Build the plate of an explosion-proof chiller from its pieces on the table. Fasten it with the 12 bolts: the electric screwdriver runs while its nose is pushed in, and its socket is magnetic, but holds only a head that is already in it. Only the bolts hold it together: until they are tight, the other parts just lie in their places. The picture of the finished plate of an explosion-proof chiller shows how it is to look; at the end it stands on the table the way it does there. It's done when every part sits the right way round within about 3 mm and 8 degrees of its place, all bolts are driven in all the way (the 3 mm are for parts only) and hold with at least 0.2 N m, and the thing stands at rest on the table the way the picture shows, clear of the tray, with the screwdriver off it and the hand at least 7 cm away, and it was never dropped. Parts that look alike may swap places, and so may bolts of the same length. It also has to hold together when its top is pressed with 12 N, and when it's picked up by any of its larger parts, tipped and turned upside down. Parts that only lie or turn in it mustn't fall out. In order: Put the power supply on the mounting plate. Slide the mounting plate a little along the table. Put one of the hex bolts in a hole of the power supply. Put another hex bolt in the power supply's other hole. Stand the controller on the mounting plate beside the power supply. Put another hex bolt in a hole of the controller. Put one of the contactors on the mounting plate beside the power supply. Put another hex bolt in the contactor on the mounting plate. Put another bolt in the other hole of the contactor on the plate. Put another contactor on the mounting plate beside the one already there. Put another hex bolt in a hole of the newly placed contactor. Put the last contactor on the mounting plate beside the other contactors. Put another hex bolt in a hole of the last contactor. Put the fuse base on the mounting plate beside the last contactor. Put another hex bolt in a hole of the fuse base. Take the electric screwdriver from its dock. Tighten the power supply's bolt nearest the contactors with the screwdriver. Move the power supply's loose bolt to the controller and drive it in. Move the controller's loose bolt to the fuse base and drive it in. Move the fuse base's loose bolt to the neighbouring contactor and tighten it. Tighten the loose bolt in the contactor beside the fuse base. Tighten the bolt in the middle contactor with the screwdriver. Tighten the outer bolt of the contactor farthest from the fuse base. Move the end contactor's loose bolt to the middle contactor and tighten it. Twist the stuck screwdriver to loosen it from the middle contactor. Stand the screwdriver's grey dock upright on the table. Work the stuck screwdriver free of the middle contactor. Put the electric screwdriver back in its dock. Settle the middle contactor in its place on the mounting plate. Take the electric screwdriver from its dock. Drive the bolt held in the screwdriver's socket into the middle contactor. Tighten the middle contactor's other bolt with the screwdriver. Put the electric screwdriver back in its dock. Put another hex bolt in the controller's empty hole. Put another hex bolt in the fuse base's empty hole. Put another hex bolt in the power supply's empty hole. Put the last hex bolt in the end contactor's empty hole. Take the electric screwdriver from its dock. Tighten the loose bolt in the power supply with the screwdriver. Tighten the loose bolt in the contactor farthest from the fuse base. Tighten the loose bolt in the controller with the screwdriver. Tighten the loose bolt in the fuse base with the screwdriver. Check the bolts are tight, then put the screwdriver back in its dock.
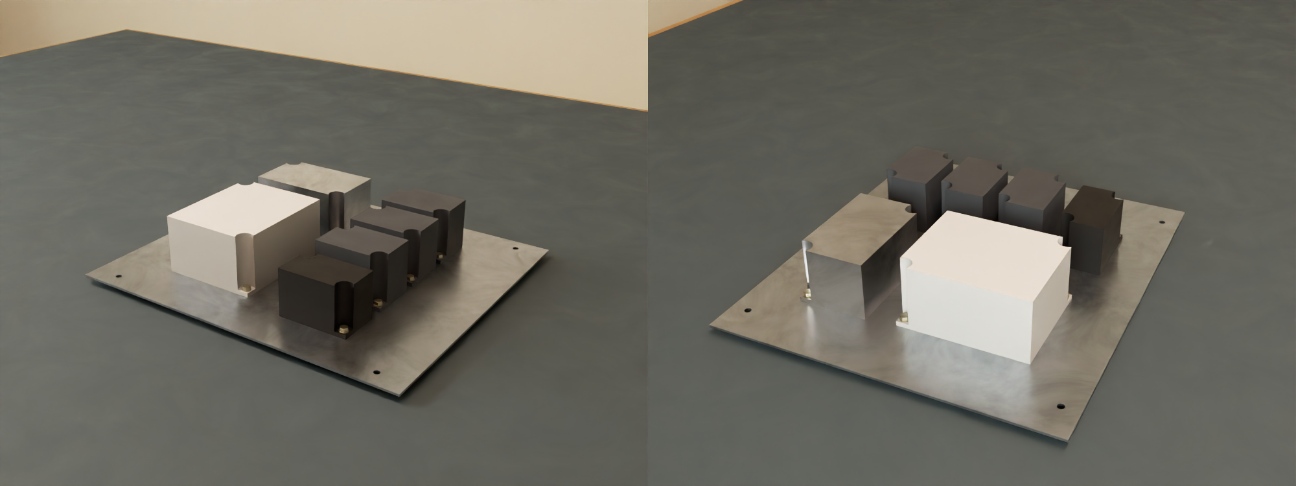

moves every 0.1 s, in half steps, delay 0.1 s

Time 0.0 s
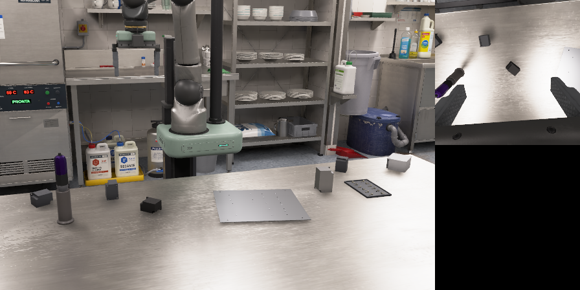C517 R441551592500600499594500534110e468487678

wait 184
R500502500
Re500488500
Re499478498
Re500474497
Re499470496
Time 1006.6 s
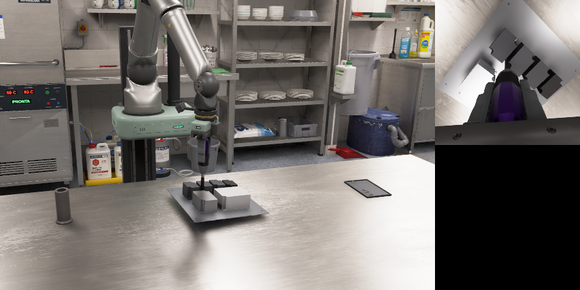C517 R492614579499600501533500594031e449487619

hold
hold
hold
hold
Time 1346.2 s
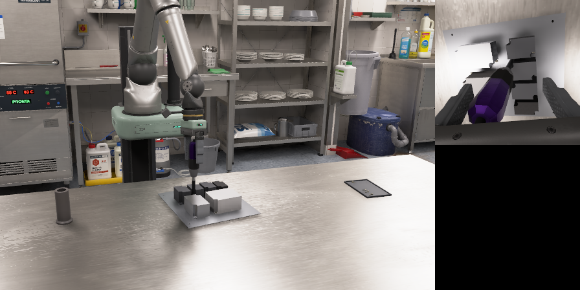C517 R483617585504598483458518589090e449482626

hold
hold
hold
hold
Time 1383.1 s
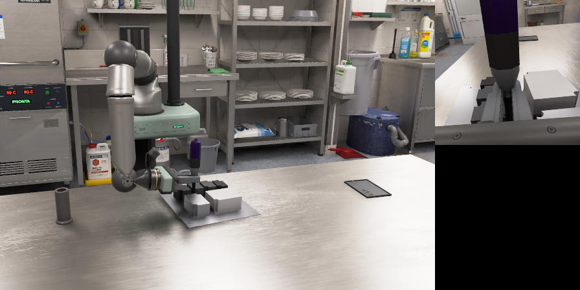C517 R487631578592513538538498408010e429537585

hold
hold
hold
hold
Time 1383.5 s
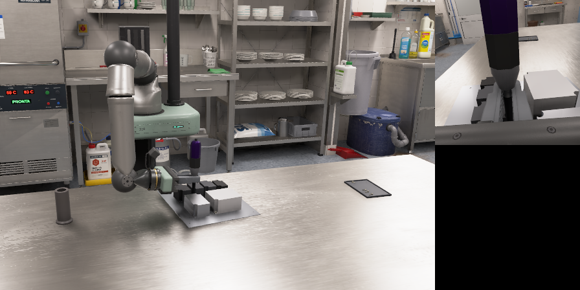C517 R487631578592513538538498408010e429537585

hold
hold
hold
hold
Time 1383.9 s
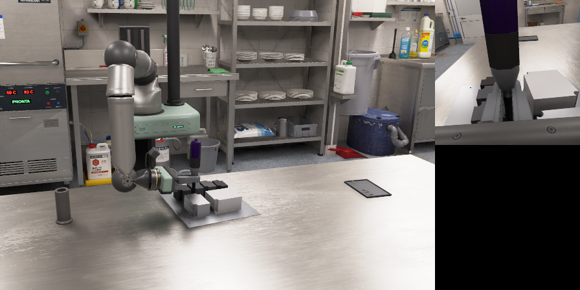C517 R487631578592513538538498408010e429537585

hold
hold
hold
hold
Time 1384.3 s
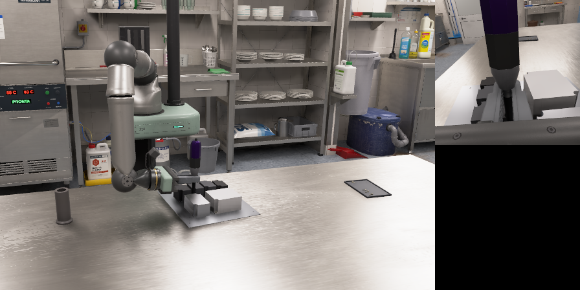C517 R487631578592513538538498408010e429537586

hold
R501492502
hold
R501492502
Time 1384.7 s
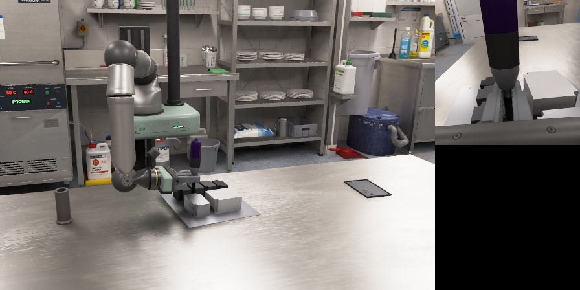C517 R487631578592513538538498408010e429537586

hold
hold
hold
hold
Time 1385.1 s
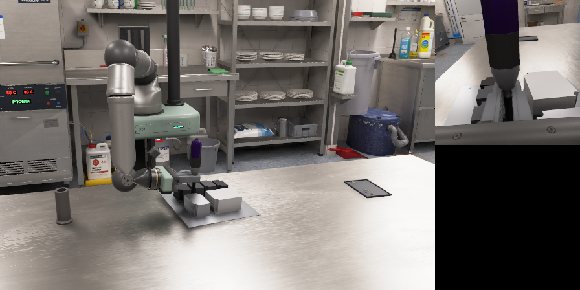C517 R487631578592513538538498408010e429537586

hold
hold
hold
hold
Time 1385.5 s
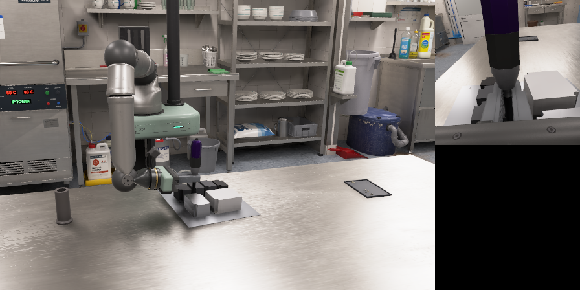C517 R487631578592513538538498408010e429537586

hold
hold
R500490500
hold
